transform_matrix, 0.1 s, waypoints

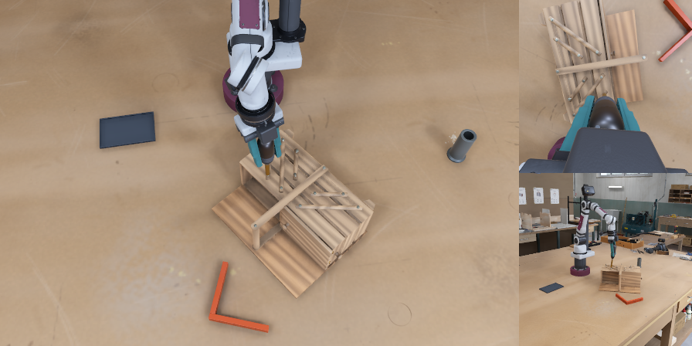R 368 -10 252, 5 12 -99, 35 -93 -10, 33. Camera 879 -82 1090, -49 5 -87, 13 99 -1
matrix: 0.936 0.347 0.053 0.368 0.339 -0.933 0.123 -0.010 0.093 -0.097 -0.991 0.252; gripper: 0.033

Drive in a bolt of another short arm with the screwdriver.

matrix: 0.936 0.347 0.057 0.369 0.338 -0.933 0.125 -0.009 0.096 -0.098 -0.990 0.251; gripper: 0.000
